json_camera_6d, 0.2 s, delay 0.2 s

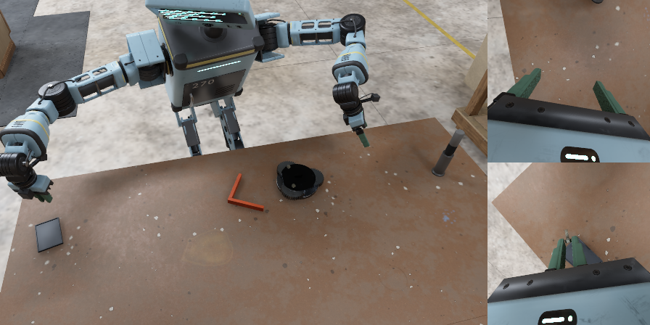R -663 120 1247, 3 55 84, 99 9 -9, 14. L 461 -109 1420, 51 65 57, -15 72 -68, 101. Base. Camera 1078, -1 -69 -73
{"right": {"position": [-0.663, 0.120, 1.247], "rotation": [0.123, -0.832, 0.540, 0.992, 0.087, -0.092], "gripper": 0.014}, "left": {"position": [0.461, -0.109, 1.420], "rotation": [0.848, -0.265, -0.459, -0.145, 0.716, -0.683], "gripper": 0.101}, "base": [0.000, 0.000, 0.000]}

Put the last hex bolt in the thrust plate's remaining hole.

{"right": {"position": [-0.663, 0.119, 1.247], "rotation": [0.123, -0.832, 0.541, 0.992, 0.087, -0.092], "gripper": 0.000}, "left": {"position": [0.461, -0.110, 1.420], "rotation": [0.850, -0.262, -0.456, -0.147, 0.714, -0.684], "gripper": 0.101}, "base": [0.002, 0.056, -0.066]}
